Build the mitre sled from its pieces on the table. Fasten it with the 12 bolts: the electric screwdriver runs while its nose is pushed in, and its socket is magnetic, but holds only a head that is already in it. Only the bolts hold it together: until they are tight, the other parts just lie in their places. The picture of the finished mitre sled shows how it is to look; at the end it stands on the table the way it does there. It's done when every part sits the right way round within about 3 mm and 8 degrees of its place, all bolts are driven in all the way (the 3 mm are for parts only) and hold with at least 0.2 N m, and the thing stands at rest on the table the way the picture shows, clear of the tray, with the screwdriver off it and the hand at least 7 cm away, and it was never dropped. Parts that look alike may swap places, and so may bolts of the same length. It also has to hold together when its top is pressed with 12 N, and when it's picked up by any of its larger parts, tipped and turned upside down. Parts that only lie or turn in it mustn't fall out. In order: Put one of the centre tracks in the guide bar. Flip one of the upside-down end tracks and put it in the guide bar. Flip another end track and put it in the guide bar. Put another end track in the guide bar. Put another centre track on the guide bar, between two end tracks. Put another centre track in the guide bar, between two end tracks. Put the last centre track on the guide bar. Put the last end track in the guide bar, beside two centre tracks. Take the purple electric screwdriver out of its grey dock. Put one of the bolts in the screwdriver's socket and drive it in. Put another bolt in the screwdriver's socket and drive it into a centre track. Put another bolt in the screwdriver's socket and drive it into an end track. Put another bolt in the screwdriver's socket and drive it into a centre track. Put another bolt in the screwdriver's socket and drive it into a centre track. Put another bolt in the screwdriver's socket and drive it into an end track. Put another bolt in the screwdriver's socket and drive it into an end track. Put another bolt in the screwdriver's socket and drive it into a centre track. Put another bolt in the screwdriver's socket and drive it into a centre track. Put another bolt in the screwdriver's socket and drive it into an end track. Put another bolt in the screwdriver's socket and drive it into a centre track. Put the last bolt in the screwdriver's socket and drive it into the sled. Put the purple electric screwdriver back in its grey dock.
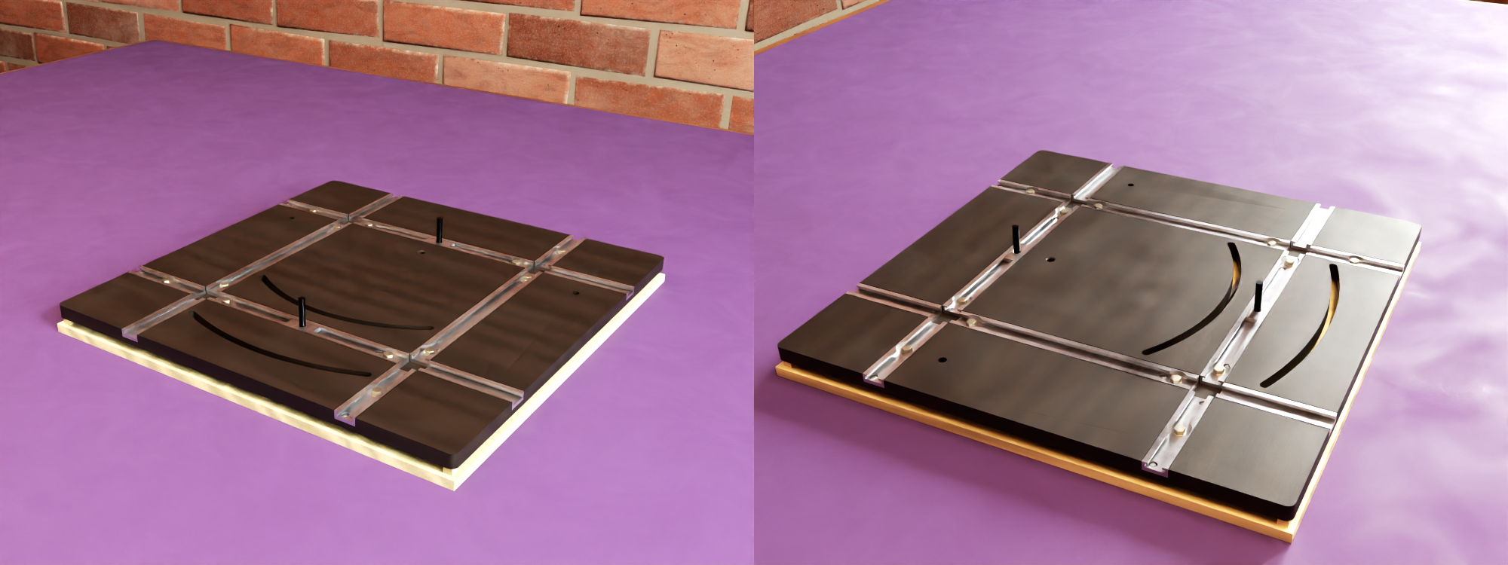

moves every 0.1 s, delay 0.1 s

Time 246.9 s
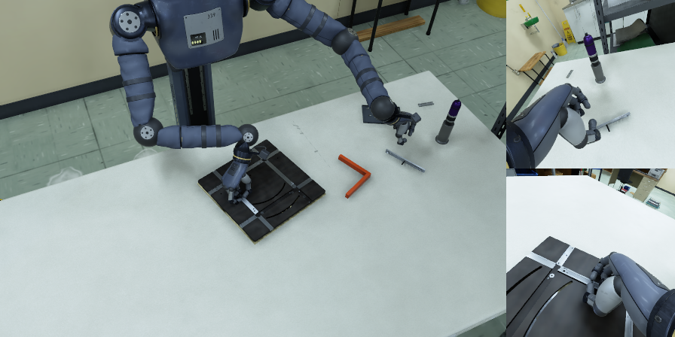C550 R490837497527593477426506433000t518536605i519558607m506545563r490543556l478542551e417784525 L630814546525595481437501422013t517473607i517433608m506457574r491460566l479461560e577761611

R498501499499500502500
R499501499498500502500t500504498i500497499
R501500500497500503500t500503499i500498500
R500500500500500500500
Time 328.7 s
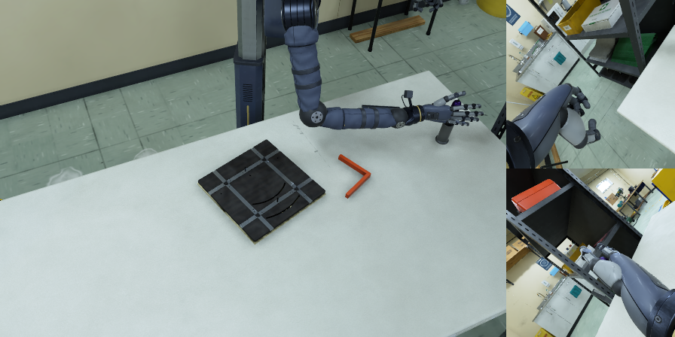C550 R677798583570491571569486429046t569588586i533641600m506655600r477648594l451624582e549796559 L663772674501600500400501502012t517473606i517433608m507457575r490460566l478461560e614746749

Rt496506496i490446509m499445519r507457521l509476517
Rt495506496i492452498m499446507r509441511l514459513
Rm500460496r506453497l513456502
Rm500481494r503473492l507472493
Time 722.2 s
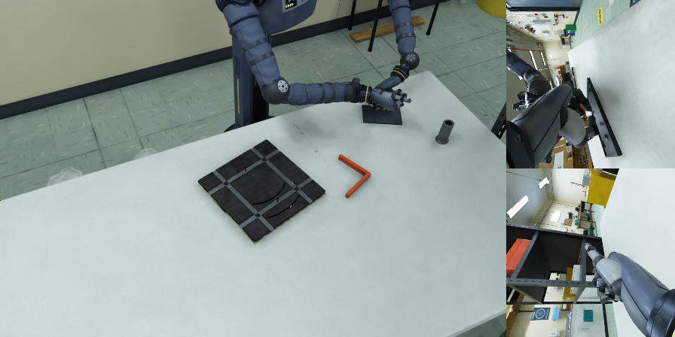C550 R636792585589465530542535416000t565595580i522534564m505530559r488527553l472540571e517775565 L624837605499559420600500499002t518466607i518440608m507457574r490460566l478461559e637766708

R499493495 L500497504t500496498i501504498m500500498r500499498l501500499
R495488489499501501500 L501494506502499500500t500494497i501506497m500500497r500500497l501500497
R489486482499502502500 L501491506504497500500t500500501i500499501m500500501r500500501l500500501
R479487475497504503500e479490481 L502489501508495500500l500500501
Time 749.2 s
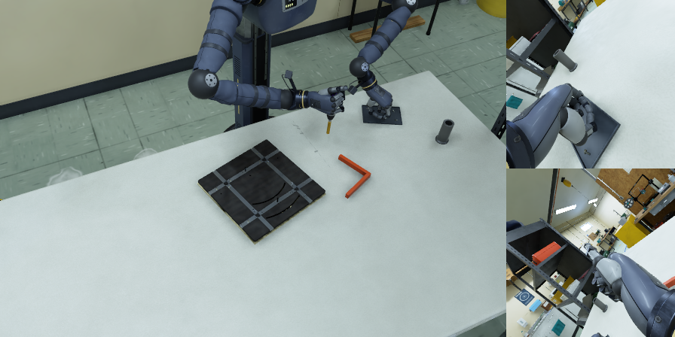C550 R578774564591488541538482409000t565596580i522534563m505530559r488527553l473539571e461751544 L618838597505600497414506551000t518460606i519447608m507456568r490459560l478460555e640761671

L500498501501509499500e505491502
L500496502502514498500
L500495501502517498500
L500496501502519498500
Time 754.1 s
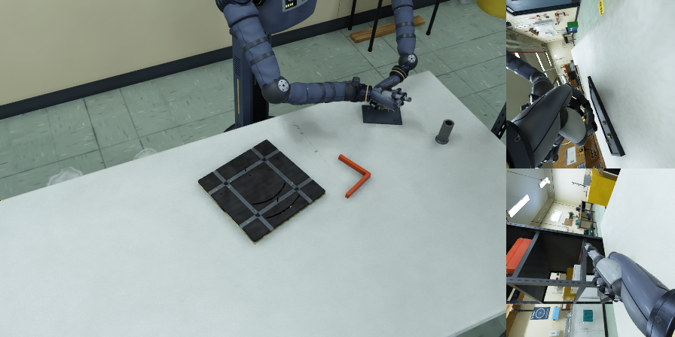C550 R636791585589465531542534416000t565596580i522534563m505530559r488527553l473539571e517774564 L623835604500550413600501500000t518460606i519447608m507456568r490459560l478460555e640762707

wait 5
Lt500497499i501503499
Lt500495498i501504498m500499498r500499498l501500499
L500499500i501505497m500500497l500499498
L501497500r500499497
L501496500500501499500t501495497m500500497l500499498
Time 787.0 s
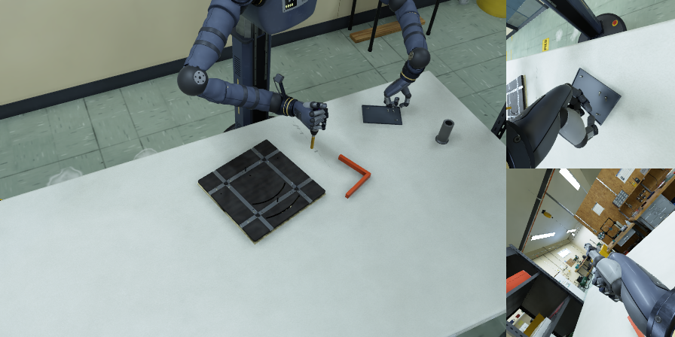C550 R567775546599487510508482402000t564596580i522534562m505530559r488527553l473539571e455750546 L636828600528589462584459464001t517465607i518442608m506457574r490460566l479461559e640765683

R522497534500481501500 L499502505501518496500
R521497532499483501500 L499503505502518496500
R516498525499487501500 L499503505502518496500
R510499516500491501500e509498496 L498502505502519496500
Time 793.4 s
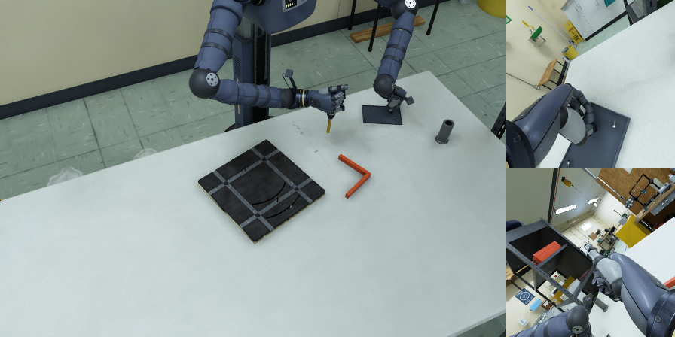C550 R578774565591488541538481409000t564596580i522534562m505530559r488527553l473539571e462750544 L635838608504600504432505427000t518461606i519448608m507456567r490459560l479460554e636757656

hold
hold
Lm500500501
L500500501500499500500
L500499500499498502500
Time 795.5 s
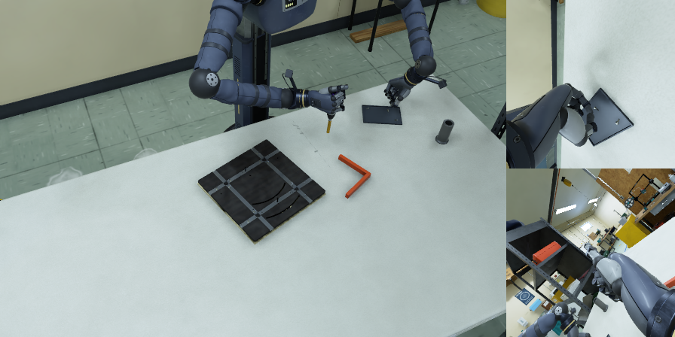C550 R578774565590488541538481410000t564596580i522534562m505530559r488527553l473539571e462750544 L631832607453576455508453412000t517461606i519448608m507456568r490459560l479460554e643759680

L496500501496485511500
L497500501496485510500
L497501501496485510500
R501500500 L496502501496485511500
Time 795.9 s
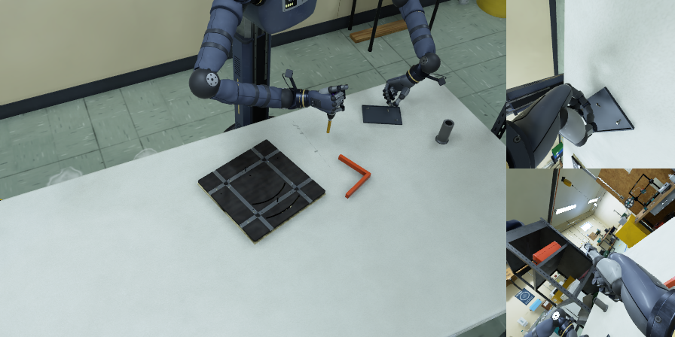C550 R578774565590488541538481410000t564596580i522534562m505530559r488527553l473539571e462750544 L629832606454565440535451420000t517461606i519448608m507456568r490459560l479460554e642762687

R504500500502500500500 L496501501496485511500
R512501499506500500500 L496501501497484510500
R521502499510499500500 L496501501498484510500
R530503499514499500500 L495501500499484510500
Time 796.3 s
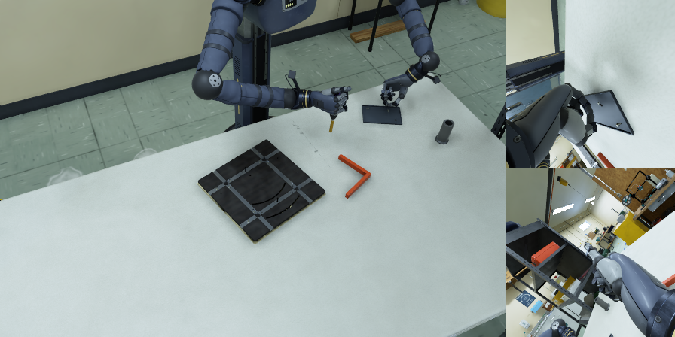C550 R583774565590484540539489409000t564596580i522534562m505530559r488527553l473539571e466752543 L628832606460556427560455433000t517461606i519448608m507456568r490459560l479460554e640764693

R537505500516499501500 L496502500499484510500
R542506503517499501500 L495502501499484510500
R544507507517499500500e542514503 L495502501500484510500
R546509510516499500500 L496502500500484510500
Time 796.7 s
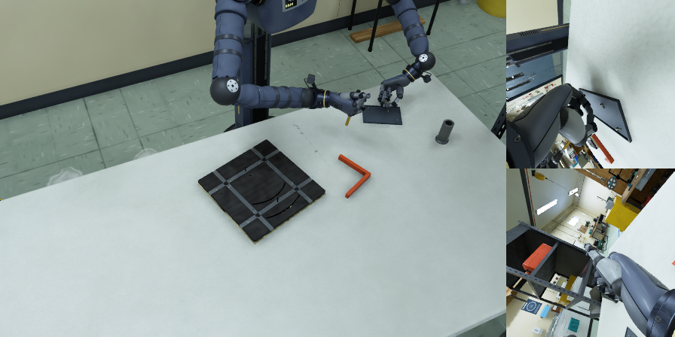C550 R600777566589473537541512410000t564596580i522534562m505530559r488527553l473539571e482758544 L626833605472550418580465451000t517460606i519448608m507456568r490459560l479460554e638767700

R548511513514499500500 L496502500500484511500
R549511517512500501500e547516516 L495502500501484511500
R550509521510500501500 L495502500502484510500
R547508523507500501500e546512521 L496501500502484510500
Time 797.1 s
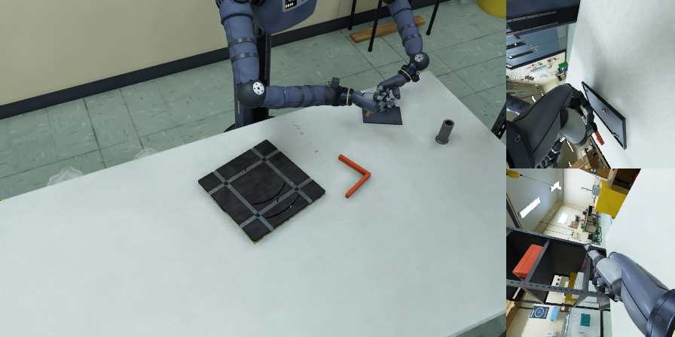C550 R622781573588466532542528414000t564596580i522534562m505530559r488527553l473539571e502766551 L625834605484548414594480472000t517460606i519448608m507456568r490459560l479460554e635769705

R542509524505500501500 L495501500502485511500
R531510521504500501500 L496501499502486511500
R520512518e522508517 L496501499502486510500
R509514513 L496501499502489507500
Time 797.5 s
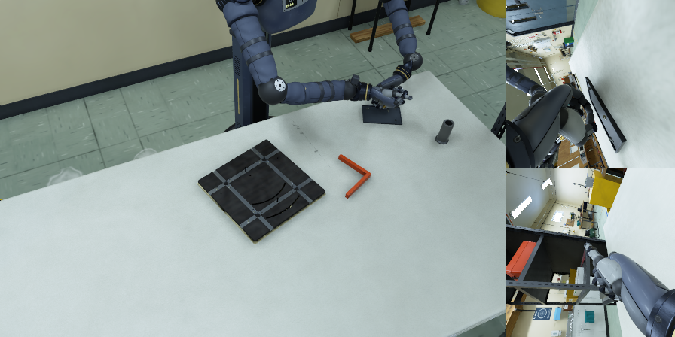C550 R636785582588464531543533416000t564596580i522534562m505530559r488527553l473539571e516770560 L624835605496550413600496493000t517460606i519448608m507456568r490459560l479460554e633771710

R502513510 L497500500501493504500
R499511507 L498500500500497502500
R499507504
R500503502501500501500
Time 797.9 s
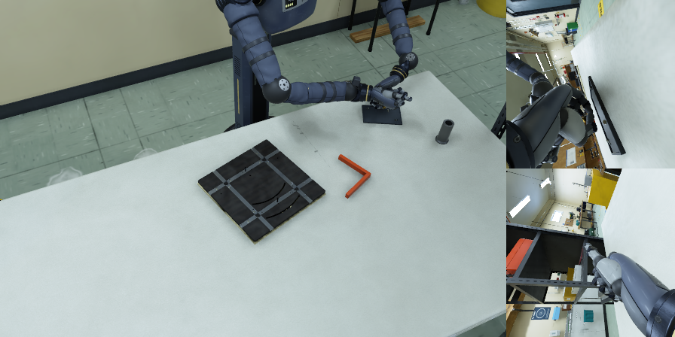C550 R636790585588465531542533416000t564596580i522534562m505530559r488527553l473539571e518773564 L623835605499550414600500500000t517460606i519448608m507456568r490459560l479460554e632772711

hold
hold
hold
L500499500
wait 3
L499500500
hold
R499499500500500500500
hold
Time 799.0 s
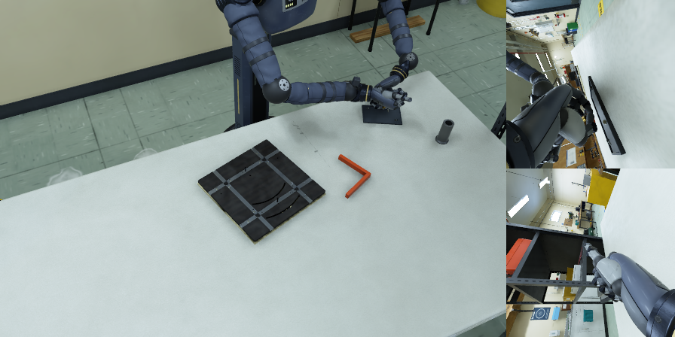C550 R636790585588464530542534416000t564596580i522534562m505530559r488527553l473539571e518773564 L623835605499550414600500499000t517460606i519448608m507456568r490459560l479460554e632772711

Lt501496498i501504498
L500499500t501495498i501505497m500500498r500499498l500499498
L499498500m500500497
L499497500r500499497
L500497499m500500497l500499498
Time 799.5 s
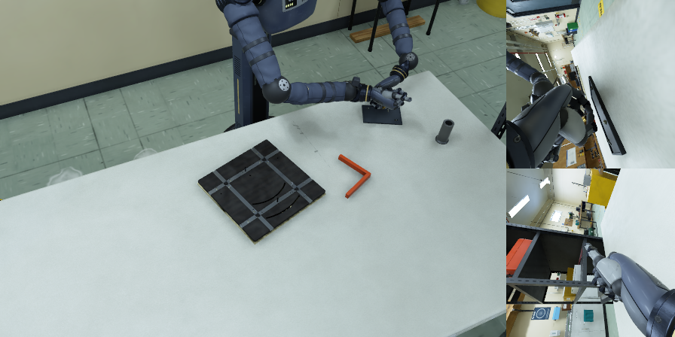C550 R636790585588464530542534416000t564596580i522534562m505530559r488527553l473539571e518773564 L623834604499550413600500499000t518460606i519448608m507456566r490458559l479459553e632772711

L500497498m500499498r499499498
Lm500499498
L500499498
L500499498r500499499
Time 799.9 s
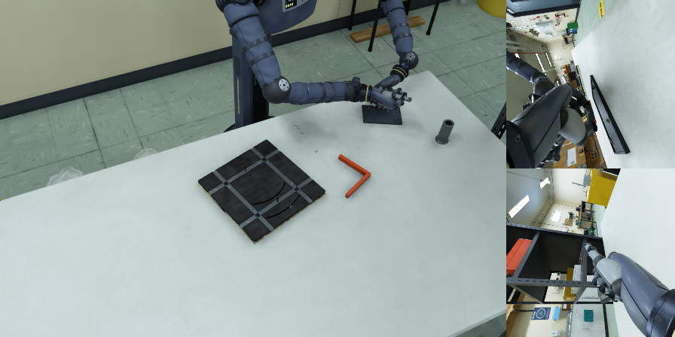C550 R636790585588464530542534416000t564596580i522534562m505530559r488527553l473539571e518773564 L623834604499550414600500499000t518460606i519448608m507455563r490458557l478458551e632771711

L500499497t500495497
L500500497
hold
R500500501 L500500498
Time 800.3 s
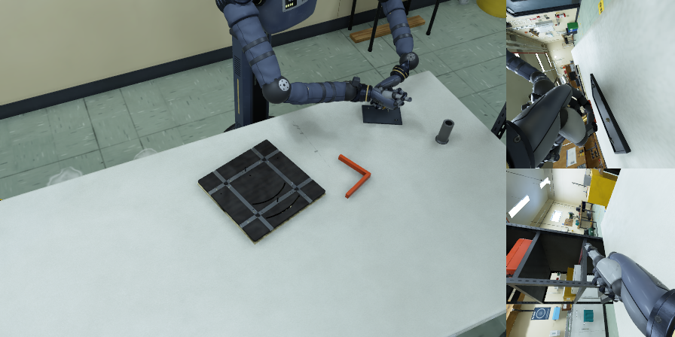C550 R636790585588465531543534416000t564596580i522534562m505530559r488527553l473539571e518773564 L623834603499550414600500499000t518460606i519448608m507455563r490457556l478458551e632772710

hold
L499500499
hold
hold
hold
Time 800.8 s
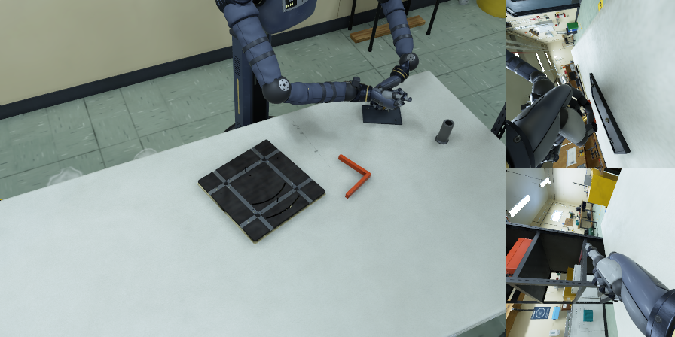C550 R637790585588465531543533416000t564596580i522534562m505530559r488527553l473539571e518773563 L623834603499550413600500499000t518460606i519448607m507455563r490457556l478458551e632772710

hold
Lt500494497i501506497
L500499500503500500500t500493496
L500498500506500500500
L500497500509500500500
L500497501512500500500
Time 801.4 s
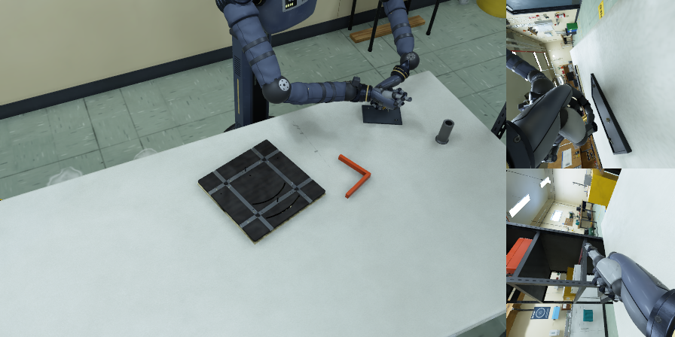C550 R637790585588465531543533416000t564596580i522534562m505530559r488527553l473539571e518773563 L623834603499557418600501499000t518460606i519448608m507455563r490457556l478458551e634770709

L501496502514500500500
L501497502513500499500
L500498501509500499500
L499498501505500500500
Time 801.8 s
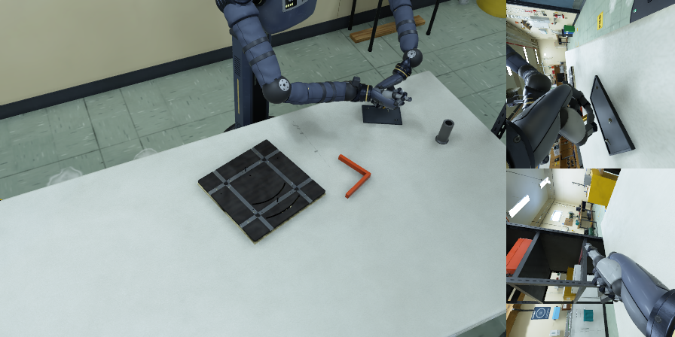C550 R637790585588465531543534416000t564596580i522534562m505530559r488527553l473539571e518773564 L624833604500570429600500500000t518460606i519448608m507455563r490457556l478458551e638765706

hold
L499498500499500500500
L499497498495500500500
L500496498492500501500
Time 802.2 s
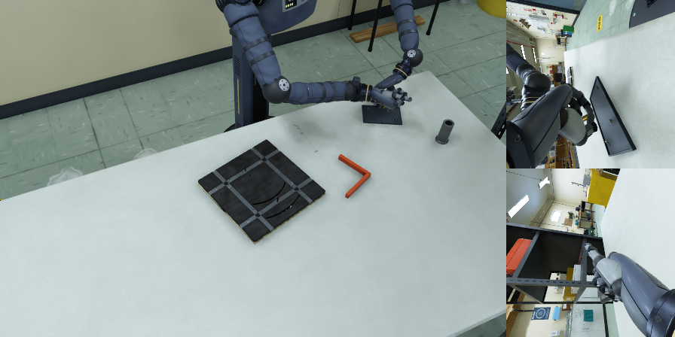C550 R637790585589465530542534416000t564596580i522534562m505530559r489527553l473539571e518773564 L623833604500569428600500500000t518460607i519448608m507455563r490457556l478458551e638765706

L500495497491500500500
L500495497492500500500
L500495497494500500500t499493496
L500496497496500500500
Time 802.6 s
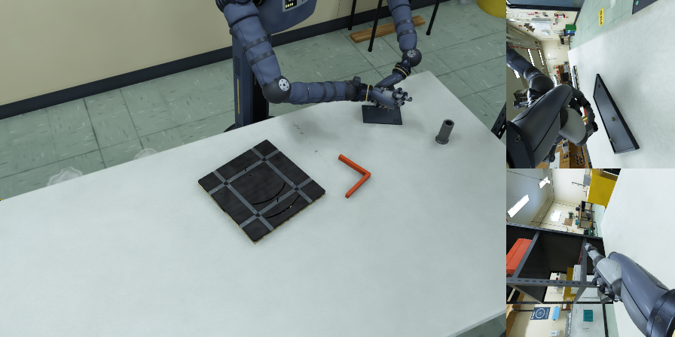C550 R637790585589465531542534416000t564596580i522534562m506530559r489527553l473539571e518773563 L623831603499561421600500499000t519460607i519448608m507455563r490457556l478458551e636767708

hold
L500497498499500500500i501506496
L500497498i502507496
Li501506496
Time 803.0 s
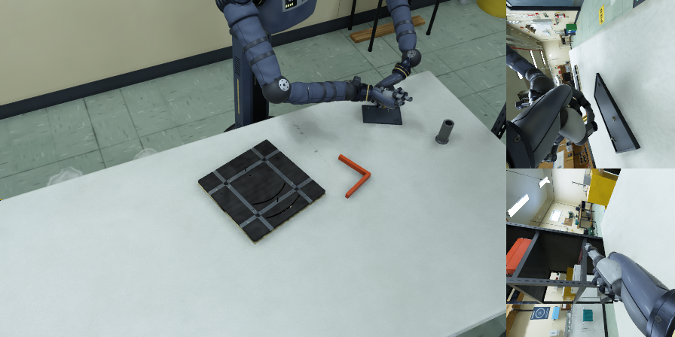C550 R637790585589465531543534416000t564596580i522534562m506530559r489527553l473539571e518773563 L623831603499560420600501499000t519460606i520449608m507455563r490457556l478458551e636767709

Lt498496497i500504497m500500501r500500501
L500498499t497496498i498503499m500501502r500501501l500501501
L500499499i501504498
L500500500t498497498i501504498r500500501
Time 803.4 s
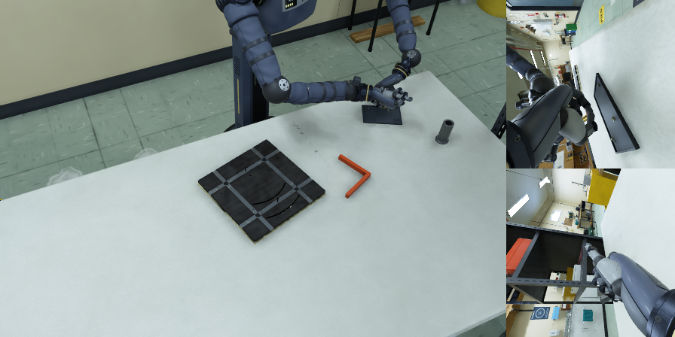C550 R637790585589465531543534416000t564596580i522534562m506530559r489527553l473539571e518773563 L623831603499560420600501500000t519460607i519448608m507456564r490458557l478459552e636768709

L500502502r500500501l501500501
L500504504i500503498m500500501
L500506505t498498498m500500502r500501501l501500502
L500507506r500501502
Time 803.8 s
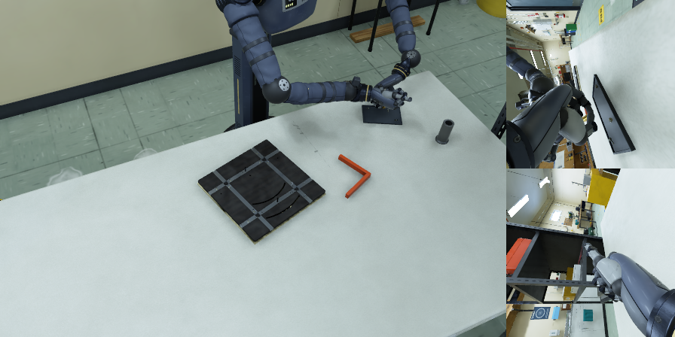C550 R637791586588465530543534416000t564596580i522534562m505530559r488527553l473539571e518773564 L623833604499559419600501500000t517460606i519448608m507456566r490458558l479459553e635768709

L500508506t500498499m500500502l500501502
L500507505
L499504502t501498499i500502499r500500501
L499502501m500500501
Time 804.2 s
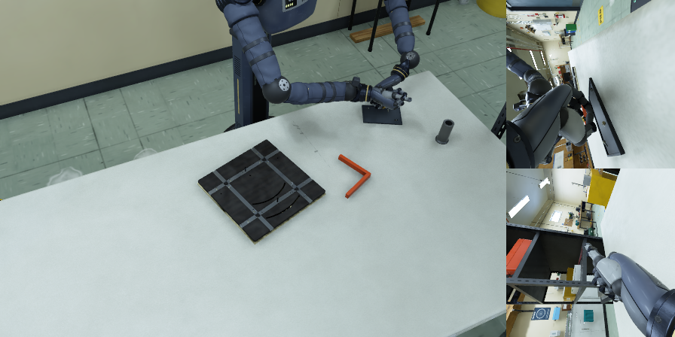C550 R637790585588464530542534416000t564596580i522534562m505530559r488527553l473539571e518773564 L623836606499559420600501500000t516460606i519449608m507456567r490459560l479460555e634769710

hold
Ll500500501
Lm500500501r500500501
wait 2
R500497498 L500498502t501499499i500500499m499500502r500500501l501500501
R499493496 L500496505t501502500i500496500r500500502l501501502
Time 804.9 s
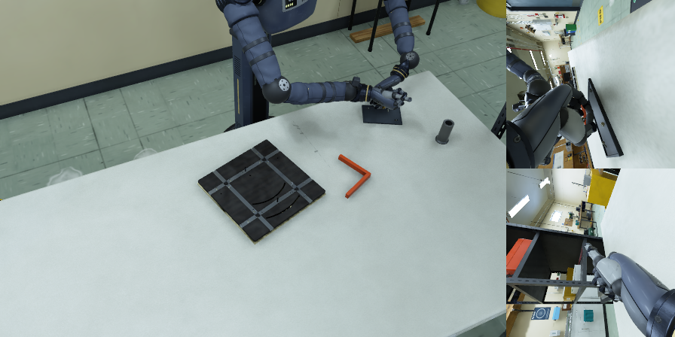C550 R637790585588464530542534416000t564596580i522534562m505530559r488527553l473539571e518773563 L623836606499560420600501499000t517460606i519449608m507456569r490459561l478460556e634769710

R495489489499501501500e495491489 L500493506502499500500t501505500i499493500m500500502r500502503l501501503
R489487481498502502500 L501490505505497500500m500500502r500501503
R478490474497505503500 L504489500509494500500i499496500m500500502l500500502
R469493470496507504500e471491480 L505489494513493501500m500500502r500500502e514482492
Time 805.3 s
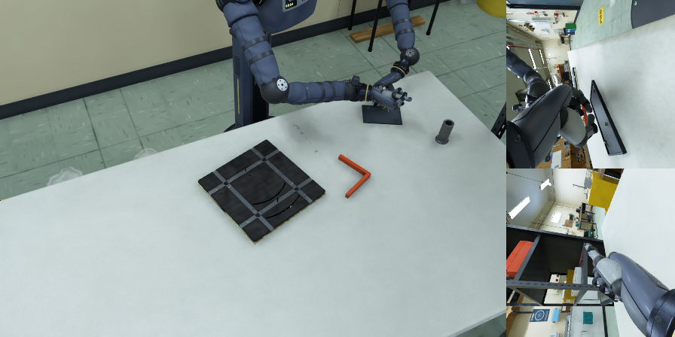C550 R633786579590467529540533414000t564596580i522534562m505530559r488527553l473539571e512770558 L624833608502564423600501503000t518464606i518443608m506456571r490460565l479461559e637764712

R463495467495508505500 L506489491515492501500m500500502r500500501
R461495464494509505500e465487480 L507490490515491501500m500500502
R460496464494509505500 L507491490514490502500
R461496466494509505500e465487486 L507490490514490503500
